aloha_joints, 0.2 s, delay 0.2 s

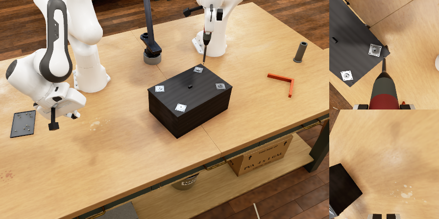R joints -73 -6 41 152 48 53 -37, 418 -503 167, 18 51 -84, -48 -70 -53, 5. L joints 12 -39 26 150 19 67 -95, 325 124 341, 0 -1 -100, -86 50 0, 35. Camera 1279 -528 998, -64 30 -71, 43 91 0
[0.210, -0.688, 0.460, 2.622, 0.328, 1.171, -1.650, 0.44, -1.282, -0.101, 0.720, 2.645, 0.834, 0.917, -0.646, 0.06]

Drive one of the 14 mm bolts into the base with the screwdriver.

[0.210, -0.687, 0.459, 2.618, 0.327, 1.174, -1.650, 0.00, -1.345, -0.048, 0.661, 2.639, 0.727, 0.855, -0.397, 0.09]
